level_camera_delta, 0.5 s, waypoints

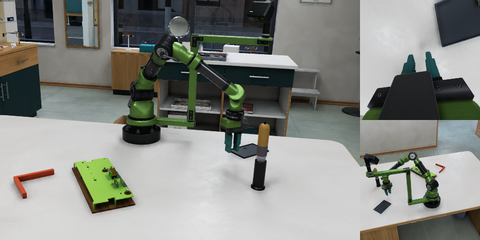R 225 557 1394, 0 100 -1, 89 0 45, 27. Camera 612, 1 31 95, 100 -4 0

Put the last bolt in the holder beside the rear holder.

R583515624500445500500
